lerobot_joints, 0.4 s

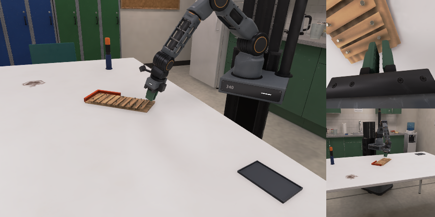R joints 37 46 98 -35 28 85, 439 -350 45, -1 -34 -94, -100 3 0, 10. Torso joints 480. Base. Camera 1357 215 469, -80 -43 -41, -49 87 3
{"j1.pos": 36.9, "j2.pos": 46.1, "j3.pos": 98.3, "j4.pos": -35.1, "j5.pos": 28.3, "j6.pos": 85.0, "grip.pos": 11, "t1.pos": 479.9, "forward.pos": 0.0, "left.pos": 0.0, "turn_left.pos": 0.0}

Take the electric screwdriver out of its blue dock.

{"j1.pos": 38.5, "j2.pos": 43.5, "j3.pos": 99.0, "j4.pos": -29.7, "j5.pos": 29.3, "j6.pos": 77.2, "grip.pos": 16, "t1.pos": 479.9, "forward.pos": 0.0, "left.pos": 0.0, "turn_left.pos": 0.0}
